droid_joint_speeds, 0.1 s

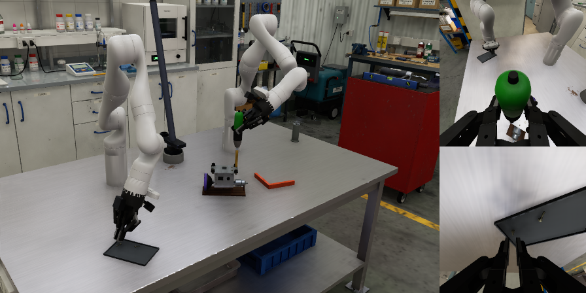R joints -14 41 -5 110 55 35 57, 490 -534 47, 3 -42 -91, 100 7 0, 11. L joints 11 29 3 97 -60 75 -56, 448 6 297, -21 -80 -56, -97 25 0, 34. Camera 1560 -1043 804, -71 61 -36, 64 77 4

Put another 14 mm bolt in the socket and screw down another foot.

[0.03, 0.08, 0.07, 0.02, 0.08, -0.09, -0.10, 0.87, 0.00, 0.01, 0.00, 0.00, 0.00, -0.01, 0.02, 1.00]
